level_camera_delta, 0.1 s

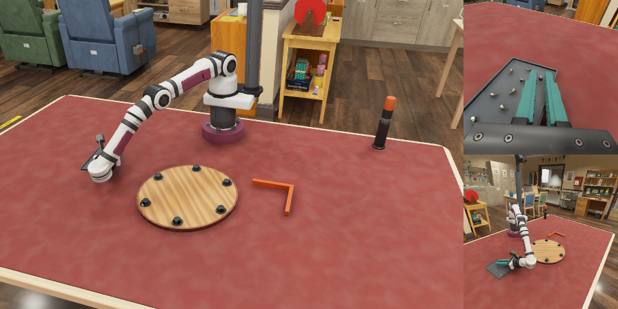R -419 709 1112, -15 32 93, 99 0 16, 12. Camera 724, 1 54 84, 100 -1 0

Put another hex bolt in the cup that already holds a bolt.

R500500500500500500488
